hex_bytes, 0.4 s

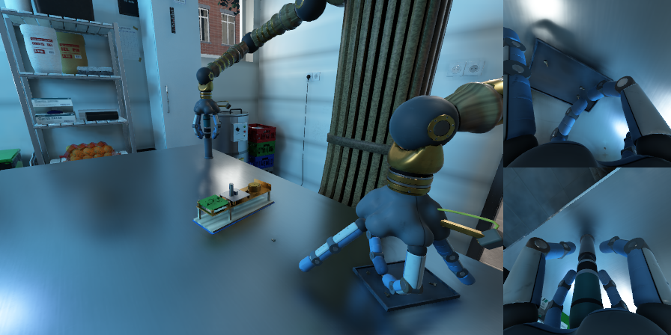R -224 219 1194, 0 100 0, -63 0 -78, 69, tips 0 -43 179, 45 0 179, 0 46 179, -46 0 179. L 250 326 342, 0 100 0, -7 0 -100, 8, tips 0 14 163, 140 0 163, 0 -14 163, -146 0 158. Base. Camera 345, 0 32 95, 100 -1 0

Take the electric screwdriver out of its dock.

800800800800800800C9880086280178280080280077B802883800802800800800800800800F5C800800800800800800800800800800800800800800800
